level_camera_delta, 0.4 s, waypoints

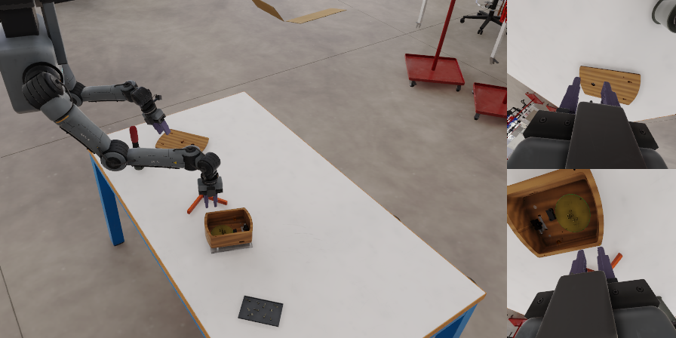R -137 1367 1413, 0 100 0, -98 0 -18, 24. L -387 1336 1863, 39 92 4, -79 31 53, 41. Base. Camera 2277, 2 64 77, 100 -3 0

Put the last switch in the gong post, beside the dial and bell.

R500500500 L466465624485457487497 B500500500
